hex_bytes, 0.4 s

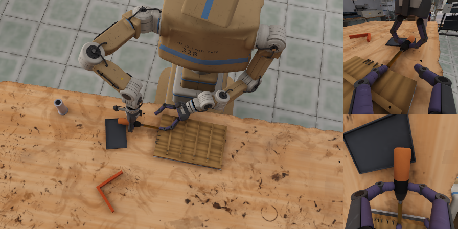R -139 1719 628, -4 99 -13, 19 13 97, 23, tips 0 -20 130, 0 20 130. L -18 1708 643, -89 35 -27, -29 1 96, 60, tips 0 39 146, 0 -38 147. Base. Camera 1742, 2 93 37, 100 -2 0

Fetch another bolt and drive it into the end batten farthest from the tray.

7F17FC80B800800800EEE8008008008008008008008008008008008008428008008008007F680F800800800
